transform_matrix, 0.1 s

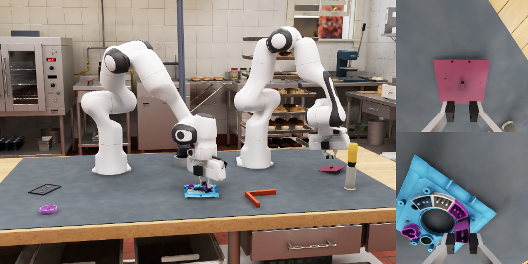R 460 34 49, 1 1 -100, 86 50 1, 19. L 197 694 70, 12 13 -98, 75 64 17, 20. Camera 2123 -259 612, -97 15 -20, 15 99 0
right matrix: -0.505 0.863 0.009 0.460 0.863 0.505 0.013 0.034 0.007 0.015 -1.000 0.049; gripper: 0.019
left matrix: -0.656 0.745 0.119 0.197 0.754 0.643 0.129 0.694 0.020 0.175 -0.984 0.070; gripper: 0.020

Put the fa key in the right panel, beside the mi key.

right matrix: -0.517 0.856 0.007 0.462 0.856 0.517 0.009 0.035 0.004 0.011 -1.000 0.046; gripper: 0.000
left matrix: -0.656 0.746 0.120 0.197 0.755 0.643 0.129 0.694 0.019 0.175 -0.984 0.070
